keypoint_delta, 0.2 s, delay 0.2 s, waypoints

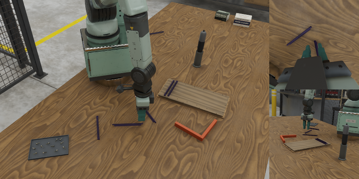R 34 755 728, -1 100 0, 5 0 -100, 28. Camera 809, 1 65 76, 100 -1 0

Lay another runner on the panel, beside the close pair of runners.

R516538500500500500500500500
